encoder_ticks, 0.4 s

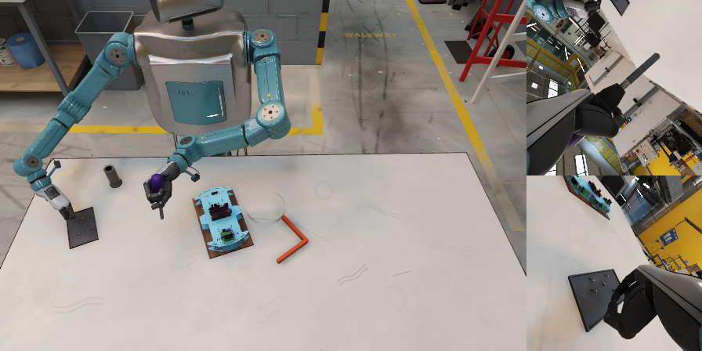R joints 17 47 2 76 81 -67 -71, 485 -452 35, 15 -3 -99, 64 77 8, 0, tips 18 39 106, 19 55 107, 6 45 63. L joints 87 11 -106 97 -22 -63 18, 605 -65 267, 99 16 0, -16 99 0, 0, tips 36 -64 103, 20 -36 72, 5 -35 71. Torso joints 294. Base. Camera 1229 234 1148, -64 0 -77, 1 100 -1
2244,2581,2072,2917,2967,1285,1241,0,18,39,106,19,55,107,6,45,63,3034,2175,843,3146,1795,1336,2258,0,36,-64,103,20,-36,72,5,-35,71,294,0,0,2048

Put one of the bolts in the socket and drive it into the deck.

2252,2552,2059,2859,2963,1309,1187,0,18,43,104,20,50,105,6,44,63,3036,2175,845,3148,1800,1337,2257,0,34,-75,96,22,-45,54,6,-42,51,294,0,0,2048
